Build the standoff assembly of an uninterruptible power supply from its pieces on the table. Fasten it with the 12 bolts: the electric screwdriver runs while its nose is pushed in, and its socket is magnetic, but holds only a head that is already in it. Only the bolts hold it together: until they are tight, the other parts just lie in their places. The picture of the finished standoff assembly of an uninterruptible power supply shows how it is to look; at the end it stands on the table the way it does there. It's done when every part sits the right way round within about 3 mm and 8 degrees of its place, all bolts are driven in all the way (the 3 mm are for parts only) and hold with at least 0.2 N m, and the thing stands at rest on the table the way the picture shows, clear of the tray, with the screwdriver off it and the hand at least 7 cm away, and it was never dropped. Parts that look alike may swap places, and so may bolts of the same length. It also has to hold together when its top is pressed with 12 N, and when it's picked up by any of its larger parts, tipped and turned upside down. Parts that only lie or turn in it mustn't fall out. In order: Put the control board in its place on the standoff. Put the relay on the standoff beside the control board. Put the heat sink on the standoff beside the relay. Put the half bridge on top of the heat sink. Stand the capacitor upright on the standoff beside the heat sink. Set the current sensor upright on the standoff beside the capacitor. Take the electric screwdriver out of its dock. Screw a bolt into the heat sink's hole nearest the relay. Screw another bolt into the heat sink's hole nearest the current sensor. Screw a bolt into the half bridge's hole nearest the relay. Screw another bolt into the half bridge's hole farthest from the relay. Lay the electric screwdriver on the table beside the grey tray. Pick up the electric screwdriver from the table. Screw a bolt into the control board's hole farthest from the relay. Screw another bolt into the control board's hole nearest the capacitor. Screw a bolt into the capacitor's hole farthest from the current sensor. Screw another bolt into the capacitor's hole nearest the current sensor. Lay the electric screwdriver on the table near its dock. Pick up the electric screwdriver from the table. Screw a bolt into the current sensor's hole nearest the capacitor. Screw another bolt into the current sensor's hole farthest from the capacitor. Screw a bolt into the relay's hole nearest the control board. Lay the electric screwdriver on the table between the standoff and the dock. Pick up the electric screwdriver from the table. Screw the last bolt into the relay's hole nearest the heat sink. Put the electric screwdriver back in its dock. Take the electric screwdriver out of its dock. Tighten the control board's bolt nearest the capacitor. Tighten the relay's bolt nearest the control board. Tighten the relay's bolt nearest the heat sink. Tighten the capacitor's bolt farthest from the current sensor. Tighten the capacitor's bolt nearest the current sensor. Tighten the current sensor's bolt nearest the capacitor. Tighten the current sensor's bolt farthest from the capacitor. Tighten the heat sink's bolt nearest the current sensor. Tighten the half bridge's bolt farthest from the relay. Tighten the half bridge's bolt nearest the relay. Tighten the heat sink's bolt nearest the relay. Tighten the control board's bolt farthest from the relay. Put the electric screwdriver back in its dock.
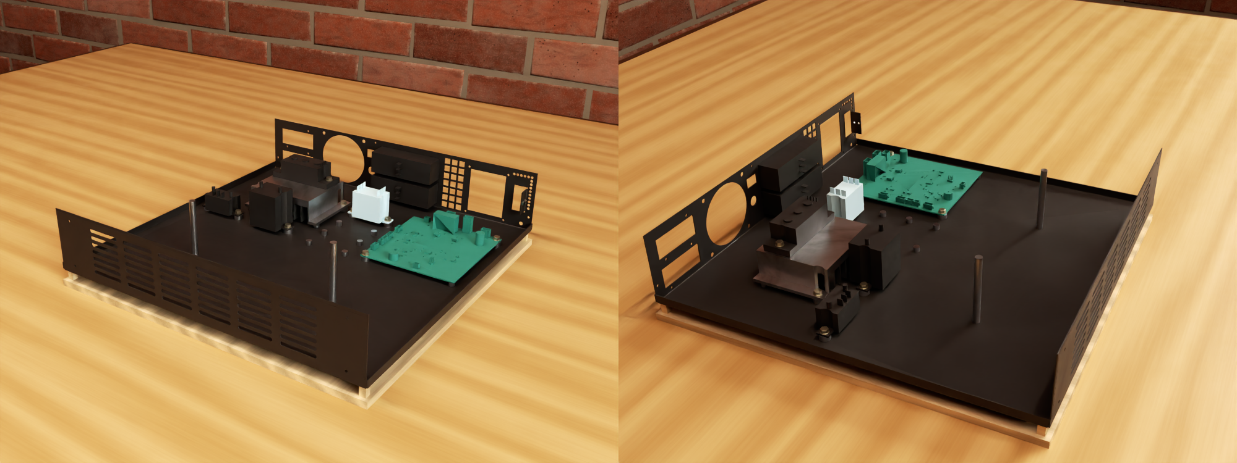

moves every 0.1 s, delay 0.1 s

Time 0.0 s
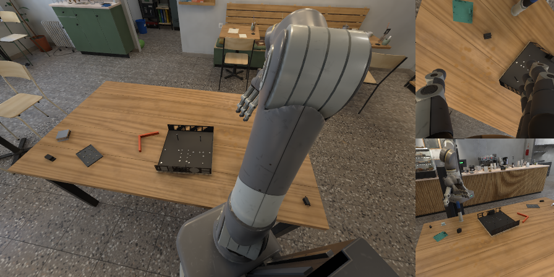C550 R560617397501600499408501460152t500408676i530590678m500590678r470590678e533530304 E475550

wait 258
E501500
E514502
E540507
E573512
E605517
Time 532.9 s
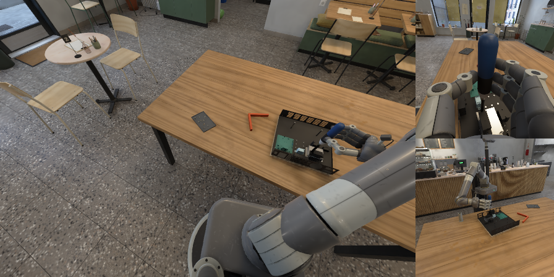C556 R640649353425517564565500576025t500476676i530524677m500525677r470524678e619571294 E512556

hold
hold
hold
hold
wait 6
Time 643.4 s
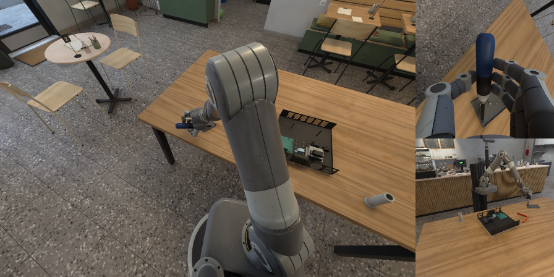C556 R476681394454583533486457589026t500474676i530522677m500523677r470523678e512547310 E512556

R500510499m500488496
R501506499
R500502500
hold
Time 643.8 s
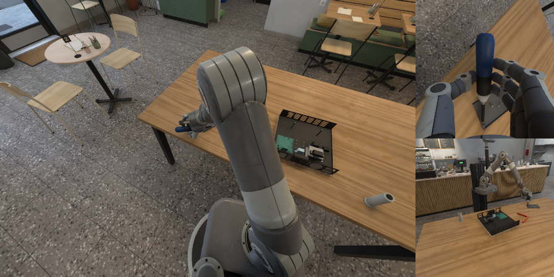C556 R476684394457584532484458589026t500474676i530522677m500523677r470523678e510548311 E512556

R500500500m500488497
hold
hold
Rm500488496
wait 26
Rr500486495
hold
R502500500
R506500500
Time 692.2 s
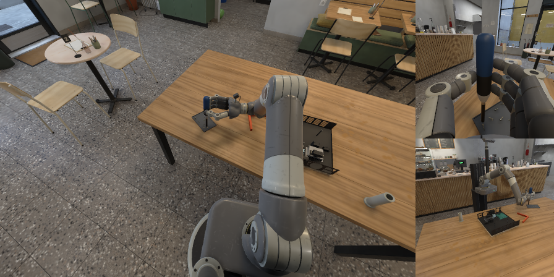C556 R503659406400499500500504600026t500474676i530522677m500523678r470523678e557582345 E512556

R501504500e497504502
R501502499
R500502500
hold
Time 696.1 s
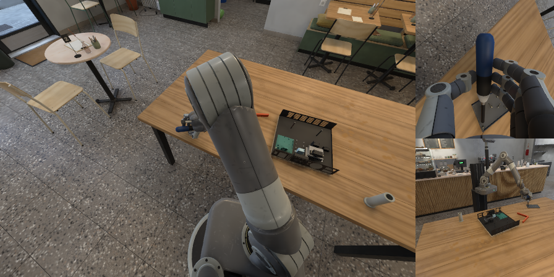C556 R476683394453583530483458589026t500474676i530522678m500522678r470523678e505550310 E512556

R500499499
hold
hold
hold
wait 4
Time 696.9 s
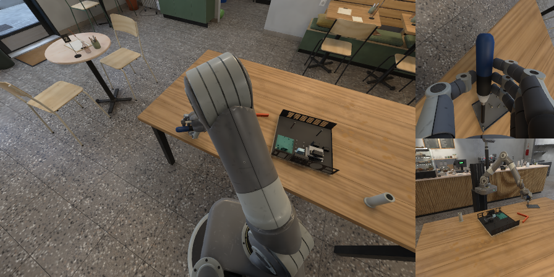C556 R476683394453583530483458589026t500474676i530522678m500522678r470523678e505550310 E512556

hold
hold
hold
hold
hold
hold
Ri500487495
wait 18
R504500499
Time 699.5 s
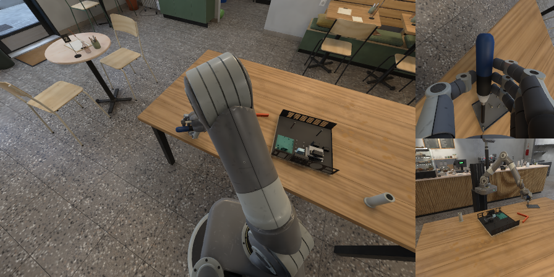C556 R476683394453583530483458589026t500474676i530522677m500522678r470523678e505550310 E512556

R508501498
R509500499
R507500500
R505501501
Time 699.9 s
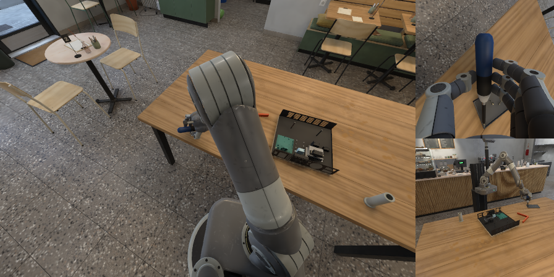C556 R479684394453583531482457589026t500474676i530522677m500523678r470524678e506550311 E512556

R505501502499500501500
R504501501
R503502501
R503502501
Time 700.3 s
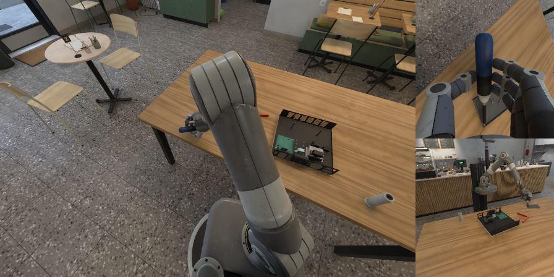C556 R481684394453583530482458589026t500474676i530521677m500523678r470524678e507550312 E512556

R504502501
R504501501
R504501501
R504501502
R505501502
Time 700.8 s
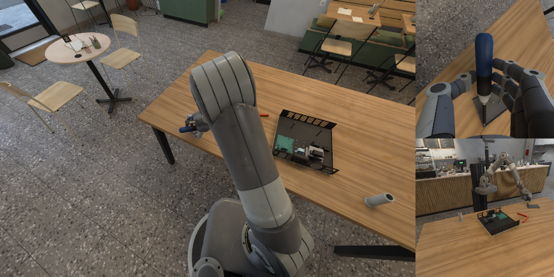C556 R481684395453583530482457589026t500474676i530521677m500523678r470524678e507551313 E512556

Ri500488496
R504501501
R505501502
hold
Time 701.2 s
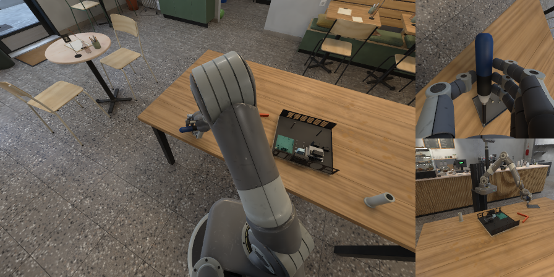C556 R482685395453583530482458589026t500474676i530521677m500523678r470524678e508551313 E512556

R505500502
hold
hold
hold
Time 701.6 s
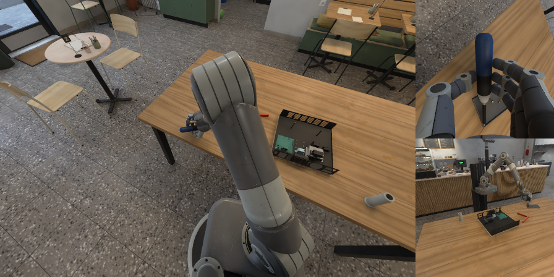C556 R482685395453583530482458589026t500474676i530521678m500523678r470524678e508551313 E512556

R503499500
R501497499
R499495499
R498494500
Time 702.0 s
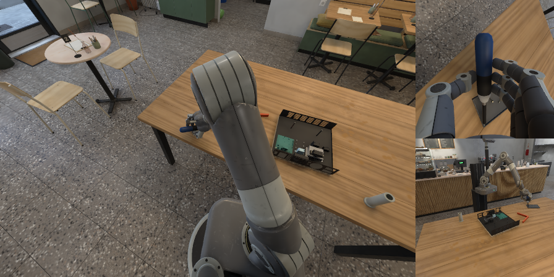C556 R482684395453583530482458589026t500474676i530521677m500523678r470524678e508551313 E512556

R497493501
R497493501
R498491501
R499489502
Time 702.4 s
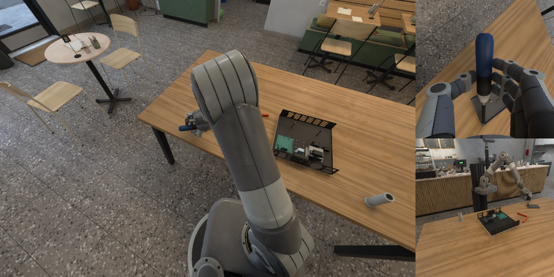C556 R481682395453583530483458589026t500474676i530522677m500523678r470524678e508550311 E512556

R501487502
R503488502
R503491501
R502496500
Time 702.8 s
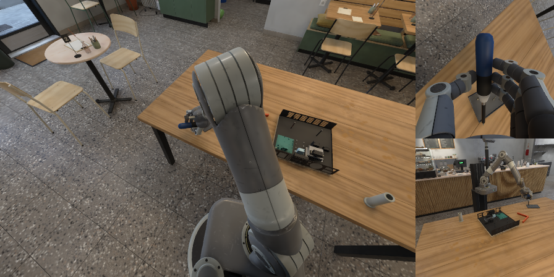C556 R481677396453583530483458589026t500473676i530522677m500523678r470524678e509547309 E512556

hold
hold
hold
hold
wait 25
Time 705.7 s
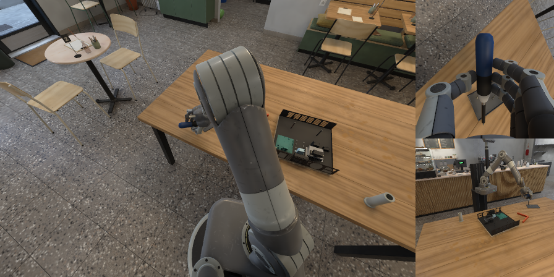C556 R481677396453583530483458589026t500473676i530522677m500523678r470524678e509547309 E512556

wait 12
Ri500488495
R500498500
R501493500
R503487499e501494492
R507477499501501501500
R510467499501502502500
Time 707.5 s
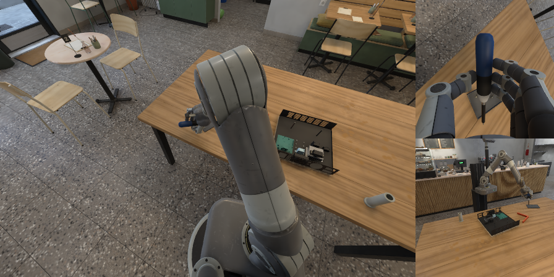C556 R482674396453583530483458589026t500474676i530522677m500523678r470524678e510546307 E512556

R513458500500503503500i500488496
R516453500500503503500
R519454499501503503500
R523458499501504504500
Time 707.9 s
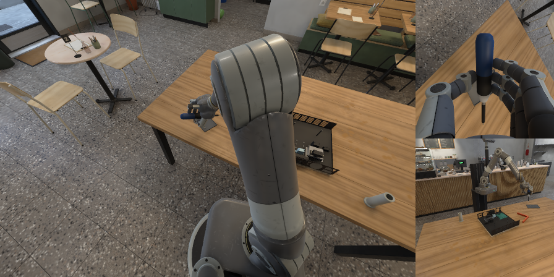C556 R488654396450580533489456589026t500474676i530522677m500523678r470524678e520536295 E512556

R529466500501505505500e519488483
R535475501501506507500
R541485500501507509500
R548493500501508510500
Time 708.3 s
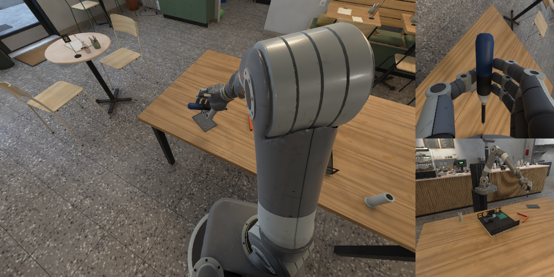C556 R502641396446575539501454589026t500474676i530522677m500523678r470524678e529531290 E512556

R552497500501508510500
R554499500502508511500
R553500499502508511500e513505516
R553499498501508512500
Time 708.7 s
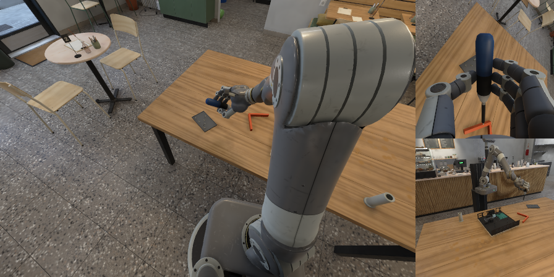C556 R521640396441566547517453587026t500474676i530522677m500523678r470524678e534531293 E512556

R551499496500508512500
R551500496500508512500
R550501495501507513500
R550501494501507514500
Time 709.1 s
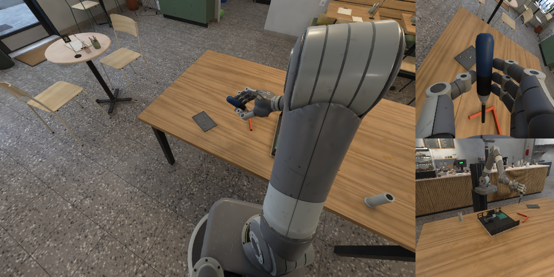C556 R544640394436554555536457583026t500474676i530522677m500523678r470524678e542535301 E512556

R551501494500506514500
R552500494500506514500e531519525
R551501495500506514500
R550502494500505514500
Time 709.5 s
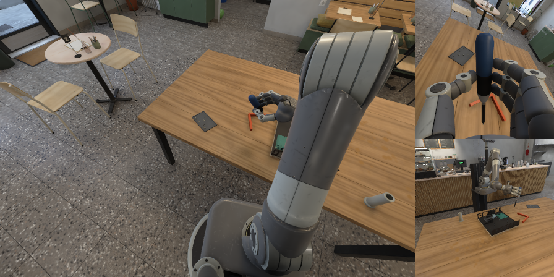C556 R566640391432540562552466578026t500474676i530522677m500523678r470524678e555542312 E512556

R550502491501504514500
R549503489500504514500
R549503488500504515500
R549502488500504515500e546526503
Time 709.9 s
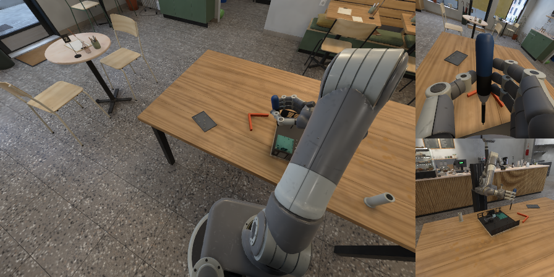C556 R588641388430525567563478574026t500474676i530522677m500523678r470524678e573551318 E512556

R550501488500503514500
R549501488500502514500
R547505487500502514500
R543509488500502513500
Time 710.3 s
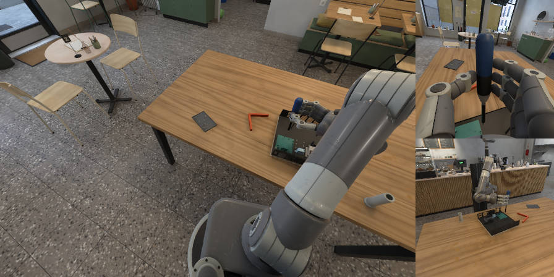C556 R613642381429508570570495571026t500474676i530522677m500523678r470524678e599566315 E512556

R532512491500501510500
R522514494501501507500e523525496
R512516497501501504500
R505516499
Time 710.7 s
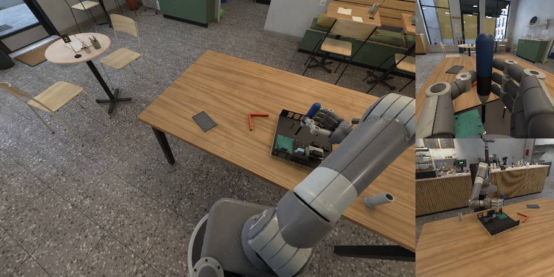C556 R625647378430498571571504570026t500474676i530522677m500523678r470524678e609574313 E512556

R502511500
R501506500
hold
R499500500
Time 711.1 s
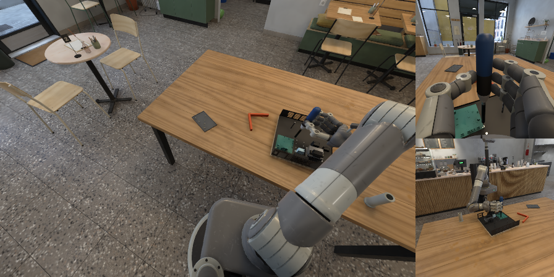C556 R627652378430497571571505570026t500474676i530522677m500523678r470524678e612579313 E512556

hold
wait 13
Rr500486495
Ri500489496
hold
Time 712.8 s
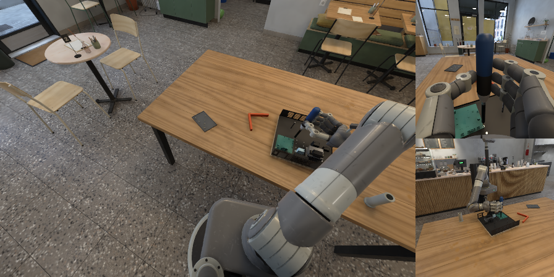C556 R627653378430497571571504570026t500474676i530522677m500523678r470523678e612579313 E512556

hold
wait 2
R501501499
R501503499
R500503499500500501500
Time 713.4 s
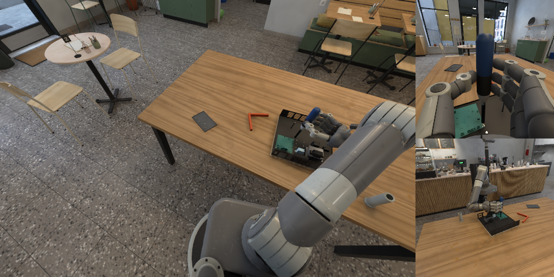C556 R627653377430497571571505570026t500474676i530522677m500523678r470523678e612579313 E512556

R499502500
R499502500
R500502500
R500502500
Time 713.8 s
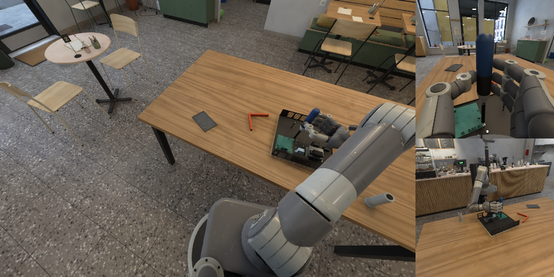C556 R627655377430496571571505570026t500474676i530522677m500523678r470523678e613581313 E512556

R500501500
hold
hold
hold
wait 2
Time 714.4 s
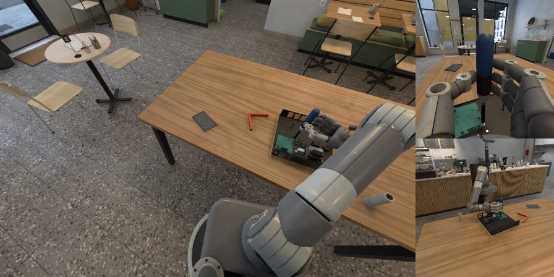C556 R627655378430496571571505570026t500474676i530522677m500523678r470523678e613581313 E512556

hold
hold
hold
hold
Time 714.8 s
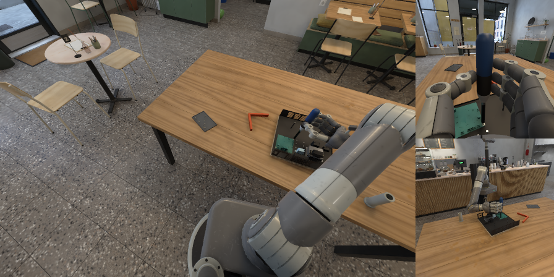C556 R627655378430496571571505570026t500474676i530522677m500523678r470523678e613581313 E512556

hold
hold
hold
hold
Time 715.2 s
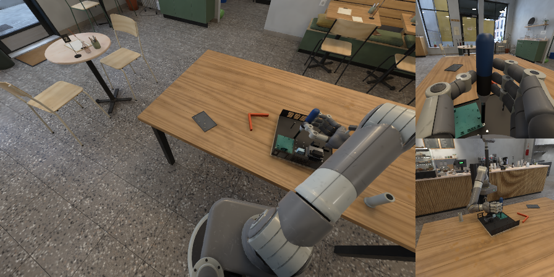C556 R627655378430496571571505570026t500474676i530522677m500523678r470523678e613581313 E512556

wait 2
R500500500
R501498500
R501497500
hold
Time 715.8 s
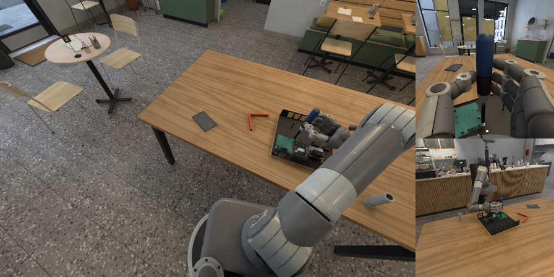C556 R627655378430497571571505570026t500474676i530522677m500523678r470523678e613581313 E512556

hold
R500500500
R500501500
R499502500
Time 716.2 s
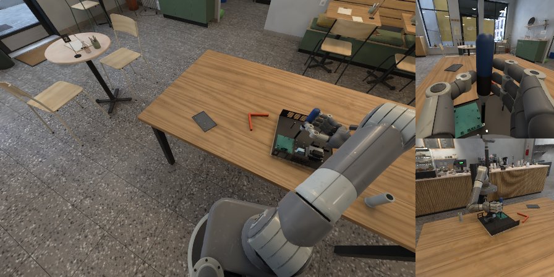C556 R627655378430497571571505570026t500474676i530522677m500523678r470523678e613581313 E512556

hold
hold
R500500500i500489497
hold
hold
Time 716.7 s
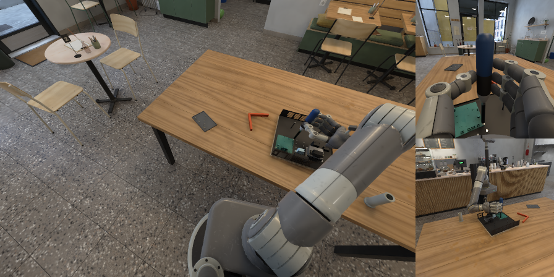C556 R627655378430497571571505570026t500474676i530522677m500523678r470523678e613581313 E512556

hold
Ri500488496m500485494
hold
hold
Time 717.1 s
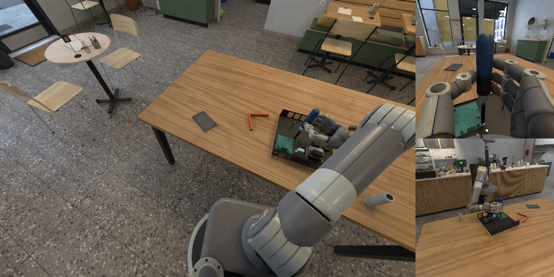C556 R627655378430497571571505570026t500474676i530522677m500523677r470523678e613581313 E512556

hold
hold
hold
hold
hold
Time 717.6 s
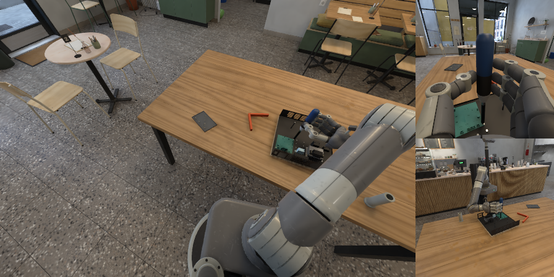C556 R627655378430497571571505570026t500474676i530522677m500523677r470523678e613581313 E512556

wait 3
R500500501
R499502501
R499503501
hold
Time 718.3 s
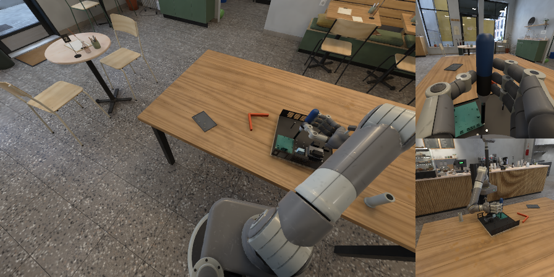C556 R627656378430497571571505570026t500474676i530522677m500523677r470523678e613582313 E512556

R500501500
R500501500
R500501500
hold
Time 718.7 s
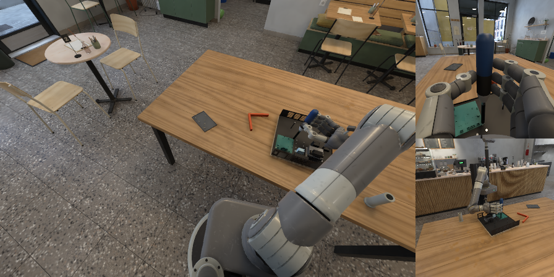C556 R627657378430496571571505570026t500474676i530522677m500523677r470523678e613583314 E512556

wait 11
Rt500524491
hold
hold
R500500500
R500498500
R500497500
hold
hold
R500500500
